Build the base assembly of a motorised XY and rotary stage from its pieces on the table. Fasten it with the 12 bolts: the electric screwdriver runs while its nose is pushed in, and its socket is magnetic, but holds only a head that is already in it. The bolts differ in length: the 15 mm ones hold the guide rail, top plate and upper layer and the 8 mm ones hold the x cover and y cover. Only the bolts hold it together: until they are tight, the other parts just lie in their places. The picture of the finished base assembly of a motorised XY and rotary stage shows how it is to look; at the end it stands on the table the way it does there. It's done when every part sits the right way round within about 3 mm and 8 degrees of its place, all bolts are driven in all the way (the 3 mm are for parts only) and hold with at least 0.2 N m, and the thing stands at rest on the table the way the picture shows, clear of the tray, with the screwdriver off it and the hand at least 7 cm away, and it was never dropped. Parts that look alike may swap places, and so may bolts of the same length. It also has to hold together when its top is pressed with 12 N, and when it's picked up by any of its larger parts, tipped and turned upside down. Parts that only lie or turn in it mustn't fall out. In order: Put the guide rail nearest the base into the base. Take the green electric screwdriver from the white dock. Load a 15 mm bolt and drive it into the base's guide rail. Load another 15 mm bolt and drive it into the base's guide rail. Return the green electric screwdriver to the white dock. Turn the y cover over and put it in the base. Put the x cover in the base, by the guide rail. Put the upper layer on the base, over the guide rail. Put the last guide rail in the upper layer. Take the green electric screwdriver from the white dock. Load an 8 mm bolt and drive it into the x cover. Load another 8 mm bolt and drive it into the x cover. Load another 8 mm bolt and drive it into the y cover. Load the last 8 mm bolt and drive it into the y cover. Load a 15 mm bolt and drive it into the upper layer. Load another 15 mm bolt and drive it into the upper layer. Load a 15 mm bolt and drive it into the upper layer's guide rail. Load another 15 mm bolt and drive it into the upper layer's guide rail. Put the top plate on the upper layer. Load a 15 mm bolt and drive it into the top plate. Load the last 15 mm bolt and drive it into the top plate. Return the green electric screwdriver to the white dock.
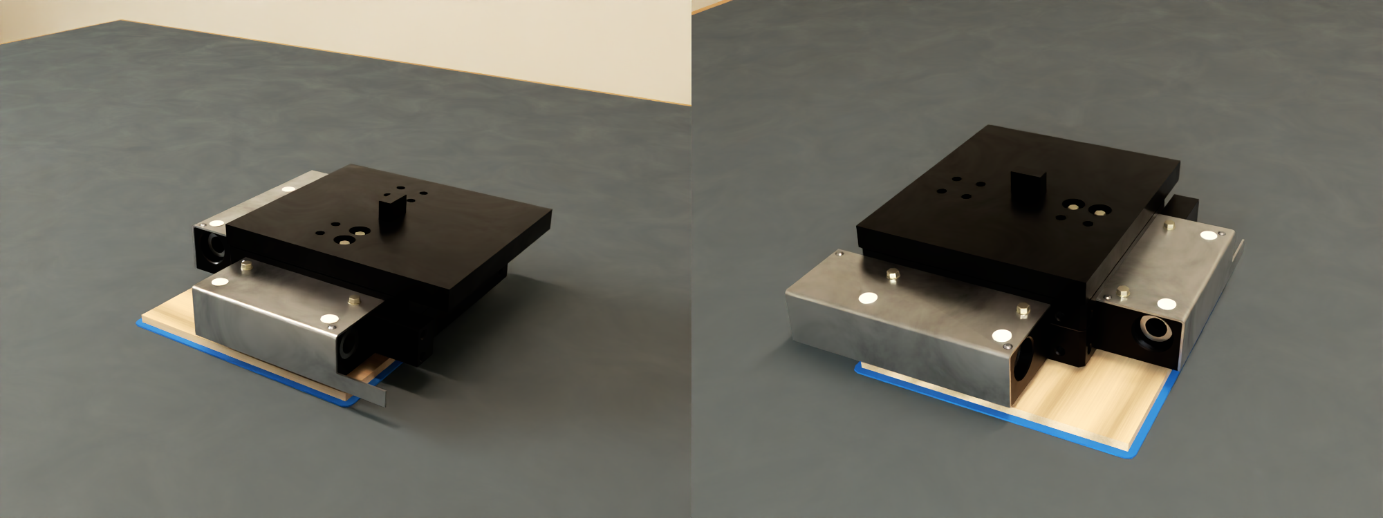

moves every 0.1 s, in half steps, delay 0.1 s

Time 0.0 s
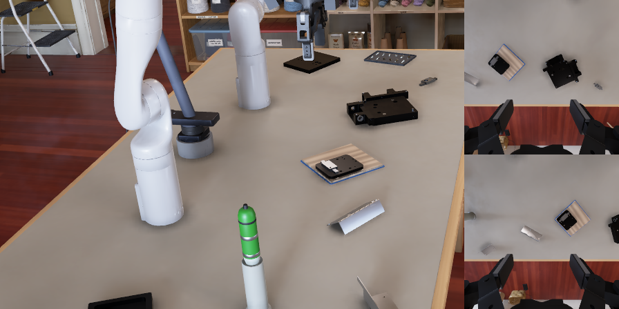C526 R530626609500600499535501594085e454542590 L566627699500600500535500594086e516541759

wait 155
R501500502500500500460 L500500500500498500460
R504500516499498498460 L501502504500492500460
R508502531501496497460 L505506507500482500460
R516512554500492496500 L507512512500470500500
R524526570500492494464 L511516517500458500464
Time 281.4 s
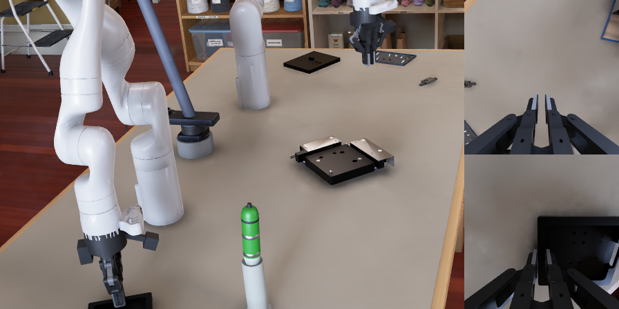C526 R423710529501600496514496401011e429554555 L576675726500600500417500444011e527544761

R502456499e525472544
R506440500500504500500
R512424498500514500500
R516414496500524500500
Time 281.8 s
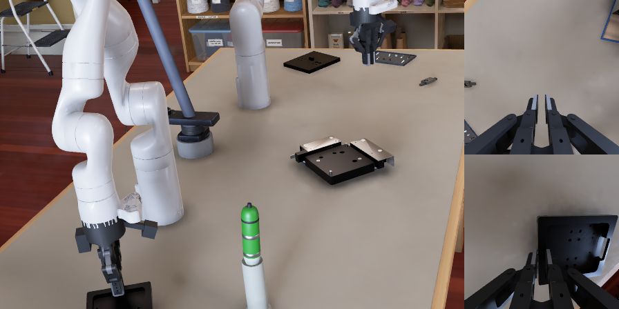C526 R424701529501600496512496401013e435548566 L576675726500600500417500444011e527544761

R523406498500532500500
R526406494502536499500e545474584
R532416499504538499500e545482568
R489536500498486501500e482508470
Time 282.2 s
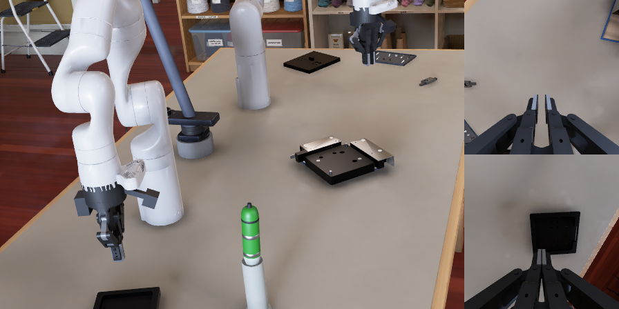C526 R428683528501600496492496400000e441543580 L576675726500600500417500444011e527544761

hold
hold
hold
hold
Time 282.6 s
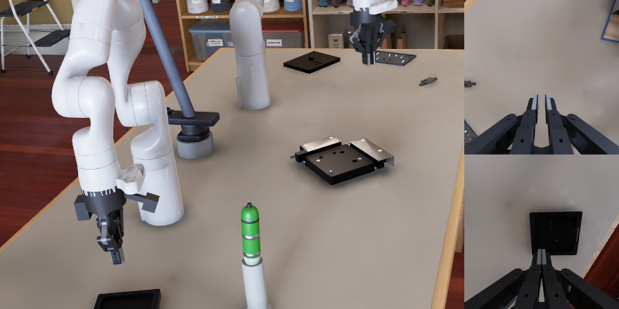C526 R427688528501600495498495400000e439544577 L576675726500600500417500444011e527544761

hold
hold
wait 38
R501502502
R500506504500500500526
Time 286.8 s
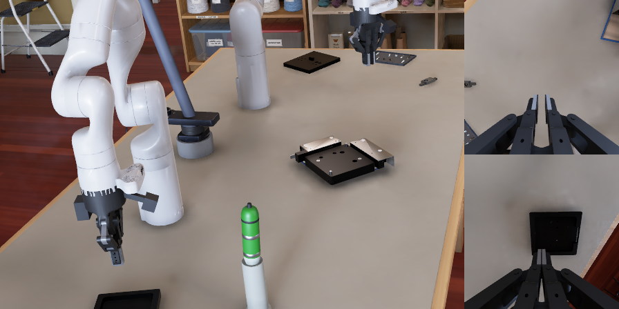C526 R427688528500600495498495400000e439544577 L576675726500600500417500444011e527544761

R500518511
R498530518502498499500
R501542525
R500544522
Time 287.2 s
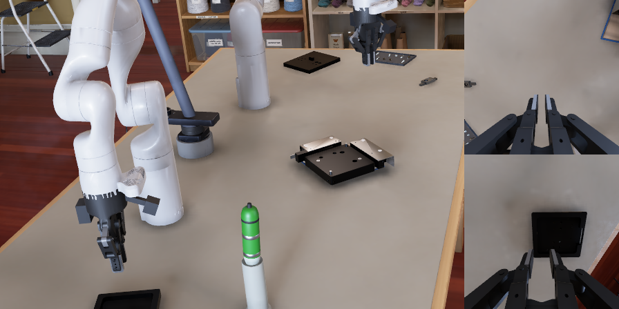C526 R427693531501600496499496400026e438546572 L576675726500600500417500444011e527544761

R502538516
R498526507
R499514503
R500506500
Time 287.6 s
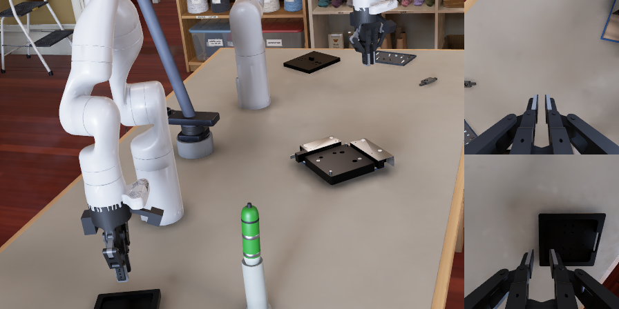C526 R427700533501600496499496400026e437548567 L576675726500600500417500444011e527544761

hold
hold
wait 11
R500502500
R500508500501498502500
